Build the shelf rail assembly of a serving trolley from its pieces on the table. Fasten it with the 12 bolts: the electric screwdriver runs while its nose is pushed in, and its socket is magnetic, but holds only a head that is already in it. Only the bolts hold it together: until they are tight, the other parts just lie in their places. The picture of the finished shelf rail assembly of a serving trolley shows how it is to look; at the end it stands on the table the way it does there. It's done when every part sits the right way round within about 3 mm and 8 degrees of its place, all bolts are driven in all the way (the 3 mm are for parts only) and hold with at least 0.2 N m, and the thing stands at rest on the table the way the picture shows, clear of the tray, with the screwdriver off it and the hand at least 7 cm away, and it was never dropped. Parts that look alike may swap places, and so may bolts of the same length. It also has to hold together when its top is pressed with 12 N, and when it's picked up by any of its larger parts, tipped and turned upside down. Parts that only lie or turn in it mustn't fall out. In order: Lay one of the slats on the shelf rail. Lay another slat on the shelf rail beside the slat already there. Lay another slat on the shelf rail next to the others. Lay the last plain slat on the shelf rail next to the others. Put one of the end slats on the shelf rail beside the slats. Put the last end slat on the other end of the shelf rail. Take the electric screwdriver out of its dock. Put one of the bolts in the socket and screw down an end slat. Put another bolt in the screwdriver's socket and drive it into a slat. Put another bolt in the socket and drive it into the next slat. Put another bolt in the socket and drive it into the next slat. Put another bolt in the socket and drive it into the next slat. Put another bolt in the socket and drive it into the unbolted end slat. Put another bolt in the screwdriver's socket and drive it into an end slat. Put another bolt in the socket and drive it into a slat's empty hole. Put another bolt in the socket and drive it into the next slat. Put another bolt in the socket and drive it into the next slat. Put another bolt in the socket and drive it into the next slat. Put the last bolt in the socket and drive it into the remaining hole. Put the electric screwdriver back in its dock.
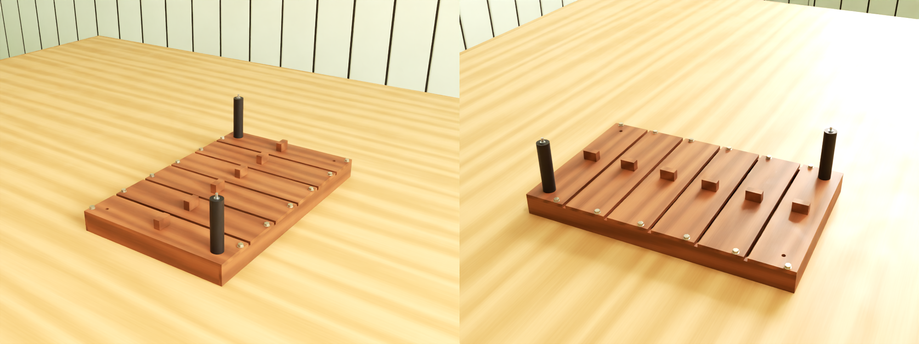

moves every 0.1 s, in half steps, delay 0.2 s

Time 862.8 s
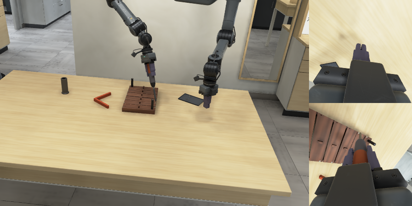C528 R507675660522591465552458425034e442579732 L583693604502600496415500447002e615620688

R500498500e500464468
R496498500e501468474
R494498501
R496498500502500500500
hold
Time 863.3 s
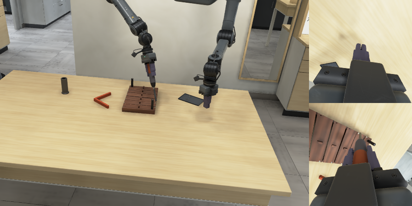C528 R507675660522591465552458425034e442571725 L583693604502600496415500447002e615620688

L500500500
hold
hold
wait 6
R500496500498502498500
R514482498497512494500 L500500500
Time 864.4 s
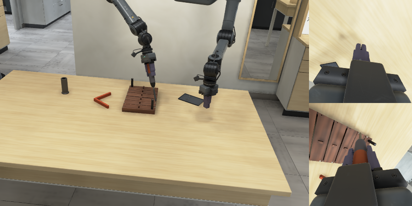C528 R506675660522591466552459425034e442570724 L583693605502600496415500447002e615620688

R532464494496528486500e496500504
R559458491493546477500 L502500500
R583460488490560467500
R597474489489566457500 L502500502
R599486486488568451500e534570514
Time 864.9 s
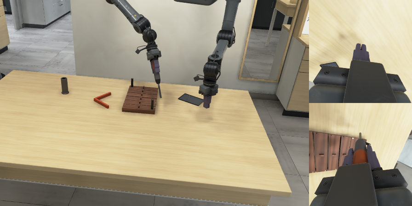C528 R516668658523587456524451416034e442572726 L583693604502600496415499447002e615621689

R599494484490566447500
R601500482489564443500
R600506480489562439500e576590509
R598508476489558437500 L500500500
R592508475491550441500
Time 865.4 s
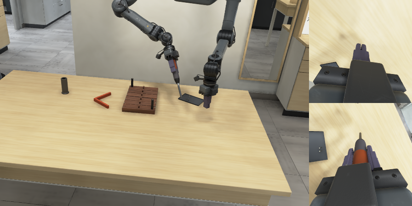C528 R544666654526569432446452431034e453592729 L583694605502600496415500447002e615620689

R582508478492540447500
R562506483491528459500e573544508
R541504489493518473500
R519500494496508486500
hold
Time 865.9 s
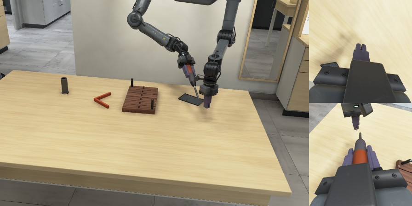C528 R565668648525551418408485463034e477611732 L584694605502600496415500447002e615620689

R502498500
hold
hold
hold
hold
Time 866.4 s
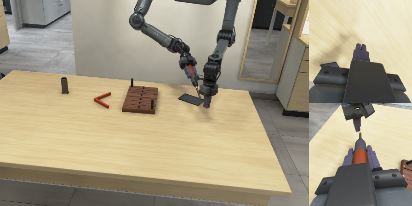C528 R567668648525549417407489465034e480613732 L583694605502600496415500447002e615620689

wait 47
R502500498
R503502494
R509506487
R512510482
R514510480
R514510480
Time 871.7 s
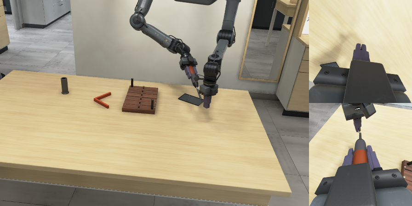C528 R568669646525549417407489465034e482613732 L583694605502600496415500447002e615620689

R510510485
R509506489 L500498500
R503502494
R502500496
hold
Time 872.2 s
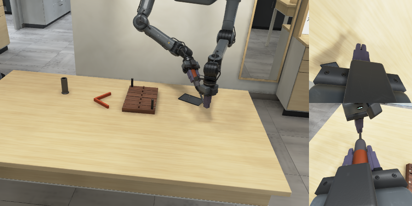C528 R572672642525549417407489465034e487614729 L583693605502600496415500447002e615620689

R500498498
R498498496
R496498496
R489498495500496496500
R481496492501488494500
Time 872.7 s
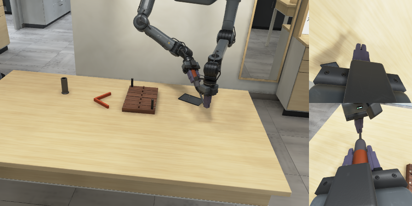C528 R571673641525550417407489465034e487614729 L584693605502600496415500447002e615620689

R474496487497472508500e447468478
R472496483488454532500
R474496483479446545500
R478498484473446547500
R487500489469452548500
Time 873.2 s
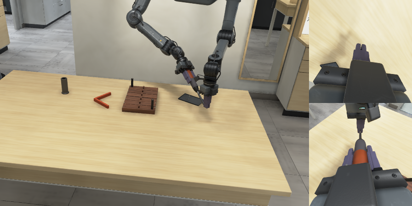C528 R565672638541551424423475442034e476608725 L583693605502600496415499447002e616620689

R495498495466460552500e495464460
R502498500466464552500
R502498498466464552500
R500498498464462553500
R498498498466462552500
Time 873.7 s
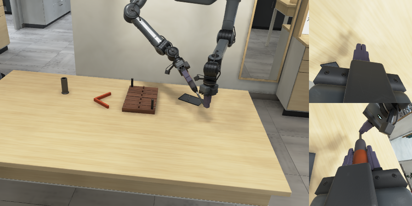C528 R563673637547551428475429434034e472597714 L583693605502600496415500447001e615620689

R498498498476474537500e507476471
R500498498489490513500
hold
hold
hold
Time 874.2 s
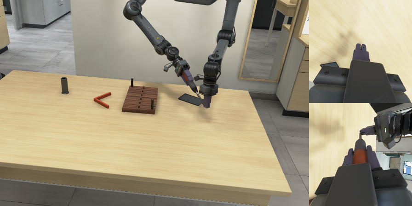C528 R563673637547551428514415449034e473590707 L583693605502600496415500447002e615620689

hold
hold
L500502500500500500514
L500502500500500500510
hold
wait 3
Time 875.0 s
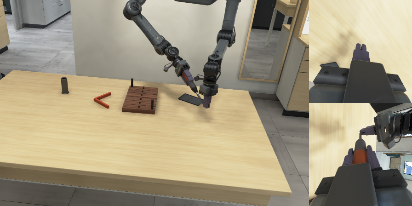C528 R563673636547551428514415449034e473590707 L583694605502600496415500447009e615620689

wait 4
R498498502
R497494506
R491488511
R488484516
R488484516
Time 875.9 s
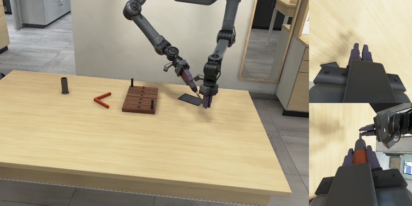C528 R563672637547551428514415449034e472590707 L583694605502600496415500447012e615620689

R491488513
R495492509
R498494504
hold
hold
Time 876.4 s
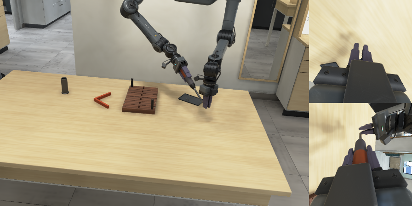C528 R560669641547551428514415449034e468588709 L583694605502600496415500447012e615620689

hold
hold
hold
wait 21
R493494505502500502500
R483488510507500505500 L500500500500500500497
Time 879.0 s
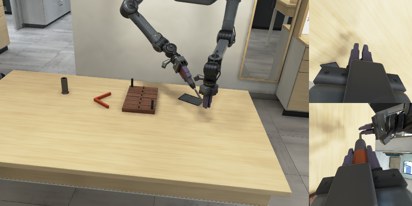C528 R560669641547551428514415449034e468588709 L583694605502600496415500447012e615620689

R466480516515500510500 L499500506500498500506
R451470526526500517500e453436493 L496500517500496498500
R437464533535500522500 L494502537498494496500
R430462536541500525500 L495502559498490496500
R426472535543500527500e480422480 L493506581497488494500
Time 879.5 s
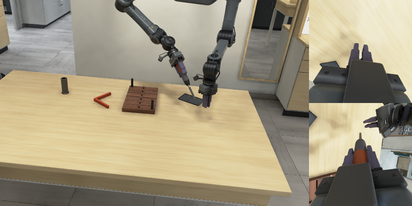C528 R551664646541567438523427436034e460579708 L583694608503600495417500445012e616621690

R423482529544500529500 L491508594495486493500
R422498525544500529500 L489508598495484493500
R426514525546500529500 L490510600495484495500
R434526524541502527500 L491514598493484495500
R442534519537502526500 L493518597493484493500
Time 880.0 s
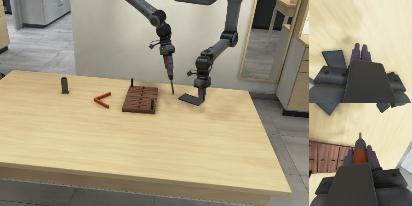C528 R530660655519594472538467413034e456561703 L580695632510599492425502434008e626625706

R455534515528500519500 L493524597495484493500
R471524509520500512500 L493528595495484495500
R485514506511500507500 L491532598493484495500e534494502
L492538600493486495500
L493540593495486495500
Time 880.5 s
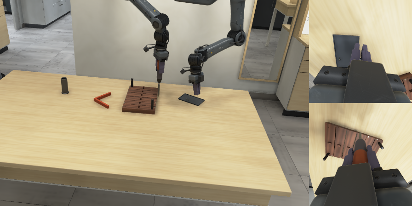C528 R518668659501600500540499408034e465560695 L578701659517598488436502423008e639625713

R498498500 L490540584496486496500
R498498500500500502500 L489532562496490496500
L494520539498494496500
L498510516
L499504506
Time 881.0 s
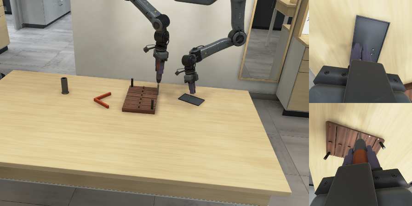C528 R518668660500600500540500408034e466560695 L576711681523596485445500416008e640624713

hold
hold
hold
hold
hold
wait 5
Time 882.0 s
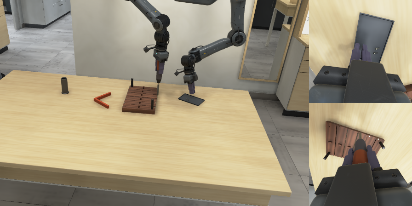C528 R518668659500600500540500408034e466560695 L575712683524596485446500416008e639624713

hold
hold
hold
hold
hold
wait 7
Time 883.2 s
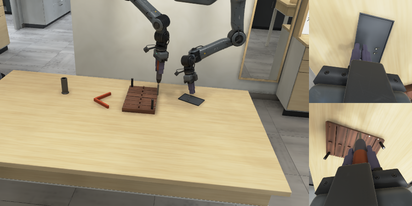C528 R518668659500600500540500408034e466560695 L575712683524596485446500416008e639624713

hold
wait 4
R498498498
R498502498
R496506496e502498498
R494510497
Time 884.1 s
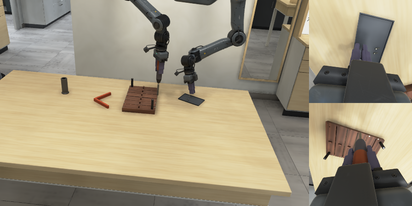C528 R518668659500600500540500408034e466560695 L575712683524596485446500416008e639624713

R494510497
R494512499
R496510498
R498506498
R498504498
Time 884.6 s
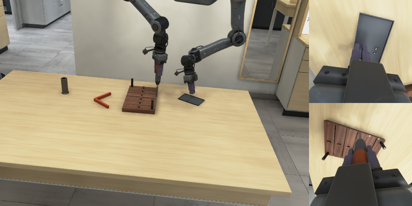C528 R516671659500600500540500408034e467561695 L575712683524596485446500416008e639625713

hold
hold
R500498498
hold
hold
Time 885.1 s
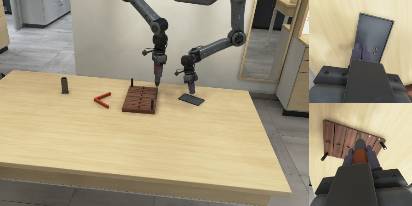C528 R516673659500600500540500408034e467562695 L576712683524596485446500416008e639625713

hold
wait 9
R500498498500500500500
R500498496502500500500
R499500494504500500500
R499502494504500500500
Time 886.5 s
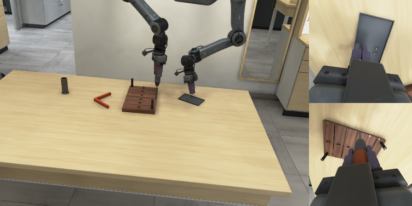C528 R516673658500600501540501408034e467562695 L575712683524596485446500416008e639625713

R499502494504500500500
R499502494504500500500
R499502494504500500500
R499502494504500500500
R499500494504500500500
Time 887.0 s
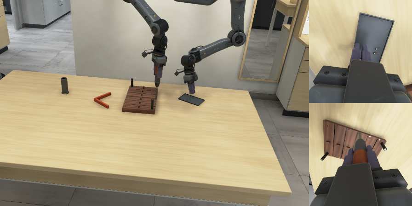C528 R516674657501600505540504409034e470563693 L575712683524596485446500416008e639625713

R499502494
R499502494502500500500
R502502496502500500500
hold
R500502502
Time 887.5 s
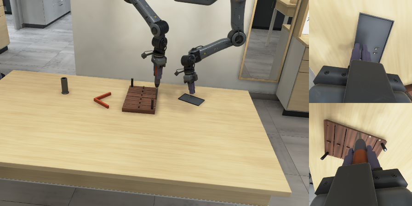C528 R516674655501600509540507409034e472563692 L575712683524596485446500416008e639625713

R500502504
R501502506500500500500
R501502508
R501502510
R499502510
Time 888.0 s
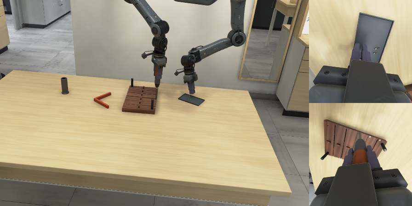C528 R516674655500600508540508409034e473563692 L575712683524596485446500416008e639625713

R501502512
R501502512
R501502512
R501502512
R501502512
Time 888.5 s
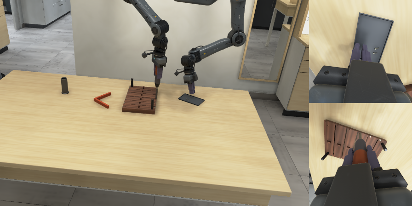C528 R516674657500600507540506409034e471563693 L575712682524596485446500416008e639625713

R501502512
hold
hold
hold
hold
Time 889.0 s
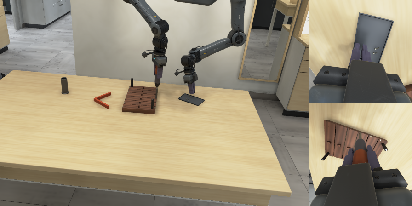C528 R516674658500600506540506409034e470563693 L575712682524596485446500416008e639625713

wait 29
L500502502
R501502510504500500500 L500506504
R501500510502500500500 L503512506
R501500508500500500500 L503516506
R501500508498500498500 L502516502
R501500506498500498500 L502514500
R500502502496500500500 L500510500
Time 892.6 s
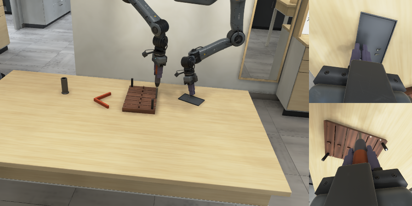C528 R516674659500600503540503408034e469563694 L576715683524596485446500416008e638625715

L500508498
R500504500498500500500 L498506496
R500506500 L498504498
R500508500 L498504498
L500506498
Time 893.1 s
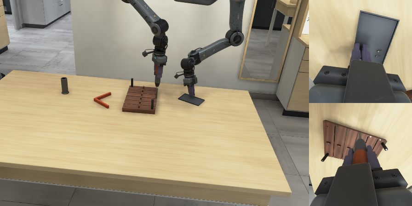C528 R516675659500600501540501408034e468563695 L576717683524596485446500416008e637625716

R500506498 L500504498
L500502500
L500502502
hold
R500506500
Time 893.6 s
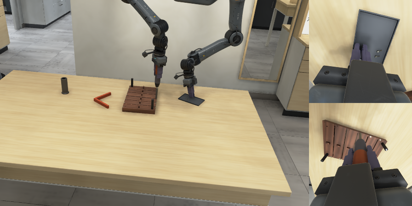C528 R516675659500600501540501409034e468564695 L575719682524596485446500416008e636625716

L500500500500500500492
hold
hold
hold
hold
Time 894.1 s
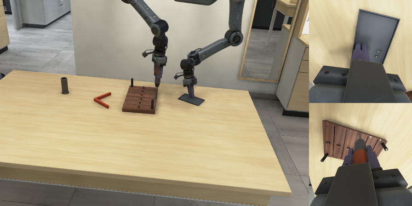C528 R516675659499600501540501409034e468564695 L575719682524596485446500416002e636625716

R500506500
hold
hold
R500506500
hold
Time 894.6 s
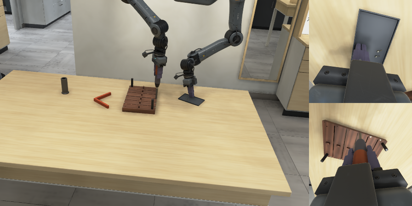C528 R516675659499600501540501409034e468564695 L575719682524596485446500416002e636625716

hold
hold
hold
R500506498
hold
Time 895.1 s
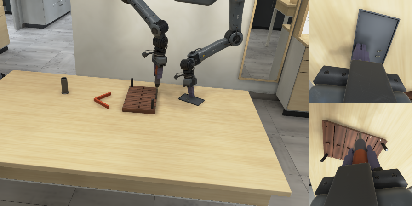C528 R516676659499600501540501409034e468564695 L575719682524596485446500416002e636625716

R500506500
hold
hold
hold
R500506500
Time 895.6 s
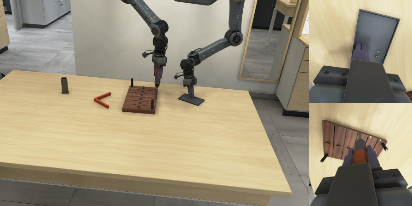C528 R516676659499600501540501409034e468564695 L575719682524596485446500416002e636625716

hold
hold
R502506498
hold
hold
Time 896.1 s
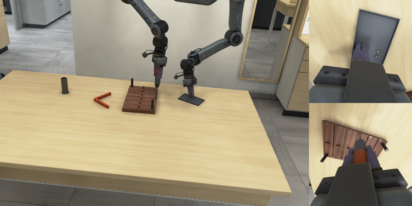C528 R516676659499600501540501409034e468564695 L575719682524596485446500416002e636625716

hold
R500504500
R500504500498502498500 L502500500
hold
hold
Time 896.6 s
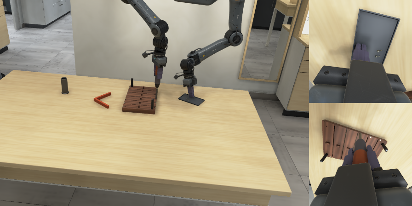C528 R516676659499600501541501409034e468564695 L575719682524596485446500416002e636625716

R502504498
hold
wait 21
L502498500
L502492500
R500502500496500498500 L503482494
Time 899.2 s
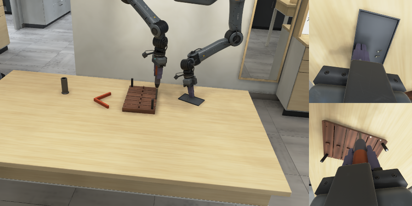C528 R516676659500600501540501409034e468564695 L575719682524596485446500416002e636625716

R496500502494500497500 L503468477502502502500
R493498507491500495500 L503456459504506504500
R489498513487500491500e461494527 L507450439507510505500
R486502520483500490500 L509454422511512507500
R483504524480500488500 L508464411511514509500
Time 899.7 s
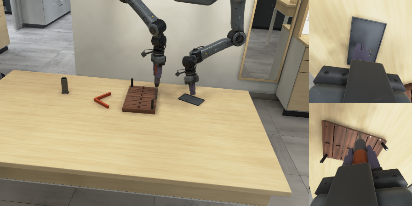C528 R515675661502600497541496409034e465564697 L576710676521597487443501418002e639625714

R481506526478502486500 L509472404511516509500
R481506528478502486500 L510478400509516509500
R481506526480500488500 L509482402509514509500
R482508522482500488500 L509482406509514511500
R486506520487500489500 L509480406509514511500
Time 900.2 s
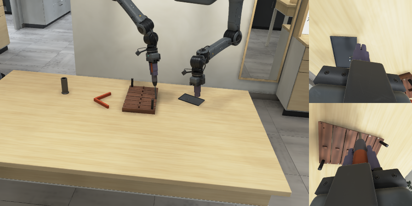C528 R510677669515596476538472412034e448564713 L579702650511599495432504427002e634625717

R490502515491500495500 L511482406509516509500
R495494509494500499500 L510482400509516509500
R498482502496500498500 L509482402509514511500
R505470493498500496500 L506484411507514511500
R520460484495498493500e494482499 L507488421505512509500
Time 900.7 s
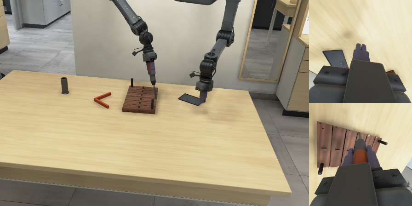C528 R507677673521591466536460416034e440566725 L582697624501600504422503438002e618624705

R533456474490496487500 L508490435505510507500
R546458462486494482500 L505492455503508506500
R559468453483492478500 L501494474500504504500
R569482450481492478500e518522482
R574490445479494476500 L502500498
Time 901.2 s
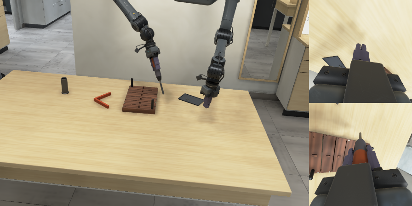C528 R516667665533585459534449421034e439563726 L583694606494599509416500446002e611619686

R576496443479492476500
R574500441479492476500
R573504435479494476500e545548471
R571506437479494476500
R564506446482494480500
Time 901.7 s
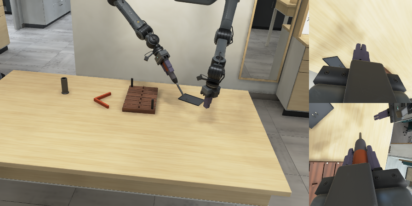C528 R537666650554566448525429435034e446573720 L583694606494599509416499446002e610618685

R551506458486496484500
R537506472491498489500
R520504484493498493500
R507500493
hold
